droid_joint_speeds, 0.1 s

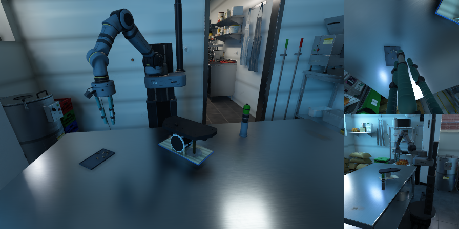R joints 7 30 37 105 -11 43 119, 513 -242 187, 0 0 -100, -23 97 0, 34. Torso joints 823. Base. Camera 1293 55 512, -93 2 -37, 4 100 -5

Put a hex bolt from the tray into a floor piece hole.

[0.01, 0.01, -0.01, 0.01, 0.01, -0.01, -0.02, 0.73, 0.000, 0.001, -0.167, 0.00]
